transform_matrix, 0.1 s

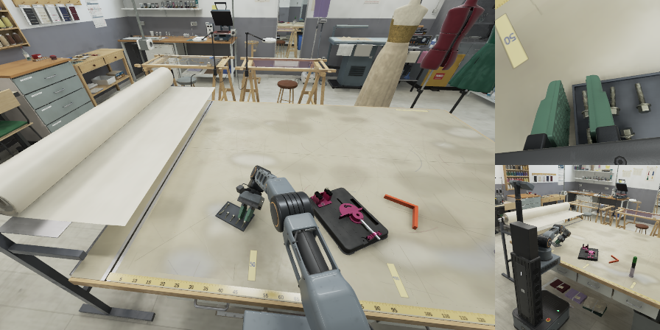R 507 231 813, -77 30 -56, 41 91 -8, 19. Base. Camera 25 174 1502, 76 7 -64, 9 -100 0
matrix: -0.484 0.415 -0.770 0.507 0.296 0.906 0.301 0.231 0.823 -0.082 -0.562 0.813; gripper: 0.019
base: 0.000 0.000 0.000

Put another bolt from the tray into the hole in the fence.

matrix: -0.489 0.399 -0.776 0.507 0.288 0.913 0.288 0.231 0.823 -0.082 -0.562 0.811
